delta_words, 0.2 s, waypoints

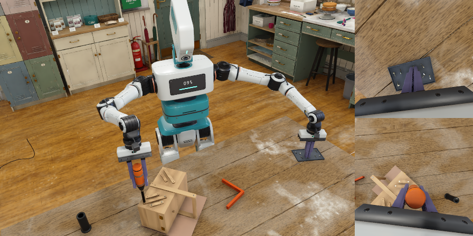R -215 819 790, 5 97 -26, -98 0 -19, 37. L 649 1079 1184, 0 100 0, -100 0 8, 2. Base. Camera 1854, -4 55 84, 100 8 0

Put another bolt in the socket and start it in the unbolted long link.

R down 8 tipaway 0 close 36 L right 1 down 2 away 1 ccw 1 close 2 B500500500
